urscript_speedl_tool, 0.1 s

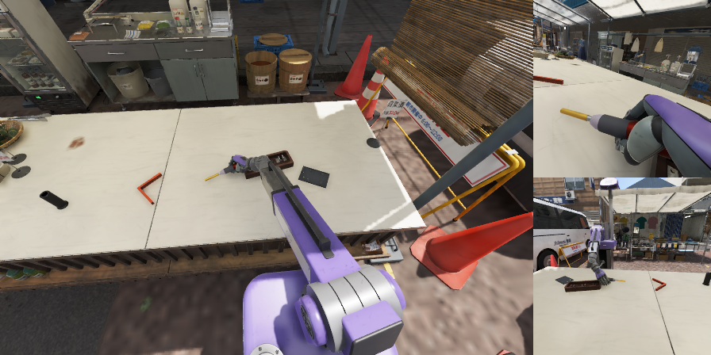R -185 854 667, -54 84 -7, -49 -25 84, 3, tips 13 42 119, 21 63 123, 4 57 122, -12 56 120, -27 58 108. Base. Head -5 54. Camera 1653, 0 81 59, 100 0 0

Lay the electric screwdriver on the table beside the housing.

speedl(in_tool([-0.008, -0.004, 0.033, -0.03, -0.12, 0.16]), a=5)
rq_move(255)
set_thumb([0.000, 0.000, 0.000])
set_index([0.000, 0.000, 0.000])
set_middle([0.000, 0.000, 0.000])
set_ring([0.000, 0.000, 0.000])
set_little([0.000, 0.000, 0.000])
set_base([0.000, 0.000, 0.00])
set_head([0.00, 0.00])
